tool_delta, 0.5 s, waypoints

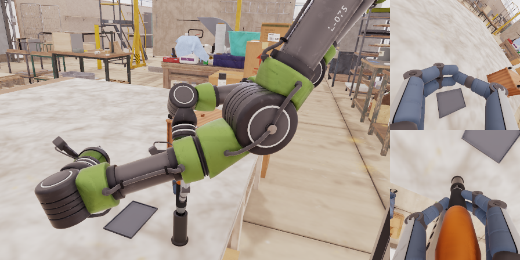R -18 407 617, -3 100 -3, -19 2 98, 19, tips 0 -16 144, 12 19 146, -12 21 147. L -267 335 610, -48 42 77, 59 -49 64, 0, tips 0 4 129, 12 -3 130, -12 -5 131. Base. Camera 565, 1 35 94, 100 -4 0

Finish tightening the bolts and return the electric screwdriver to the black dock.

R499501504501500500486t500520490i500483493m500482493 L500501500500500500500t500500500i500501499m500502499 B500500500
